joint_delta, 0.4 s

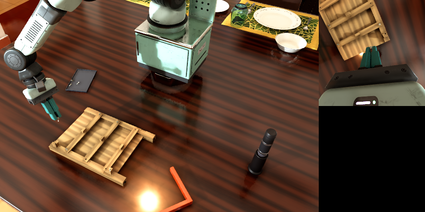R joints 11 62 -25 83 57 61 39, 524 -187 102, 9 42 -90, 97 -22 0, 6. Camera 919 451 813, -61 -34 -71, -49 87 0

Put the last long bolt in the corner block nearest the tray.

R552531566468607510542494
